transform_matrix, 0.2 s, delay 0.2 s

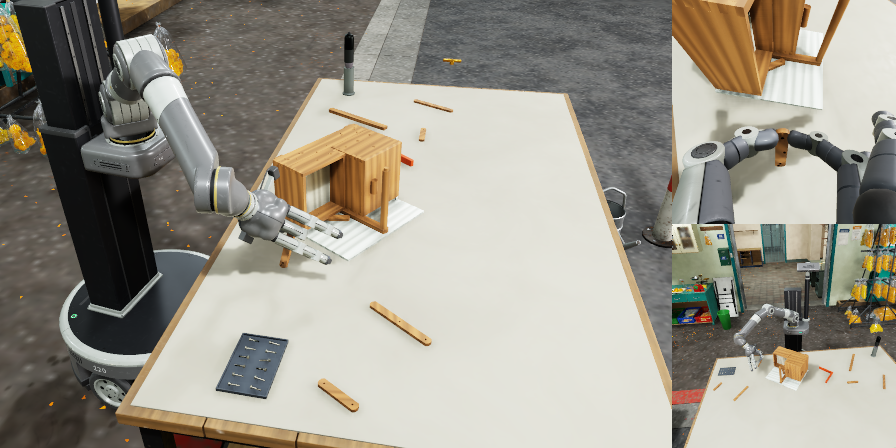R 661 -270 95, 24 67 -70, 95 -31 4, 10, tips 0 -19 158, 30 116 164, 0 14 161, -30 116 164. Base. Camera 1125 -1301 855, -27 79 -55, 95 33 0
matrix: 0.192 0.950 0.245 0.661 0.678 -0.309 0.667 -0.270 0.710 0.038 -0.704 0.095; gripper: 0.010; thumb: 0.000 -0.019 0.158; index: 0.030 0.116 0.164; middle: 0.000 0.014 0.161; ring: -0.030 0.116 0.164
base: 0.000 0.000 0.000

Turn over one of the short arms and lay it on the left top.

matrix: 0.159 0.949 0.273 0.661 0.547 -0.314 0.776 -0.271 0.822 0.026 -0.569 0.097; gripper: 0.000; thumb: 0.000 -0.017 0.157; middle: 0.000 0.012 0.160
